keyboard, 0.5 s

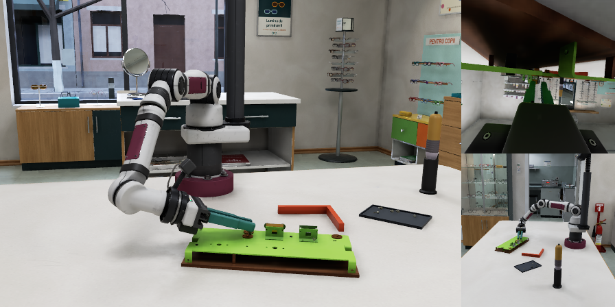R 35 332 900, 91 32 25, -26 -1 96, 11. Camera 385, 0 20 98, 100 -1 0

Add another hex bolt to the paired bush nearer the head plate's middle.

> d48 r30 w25 i10 q6 j14
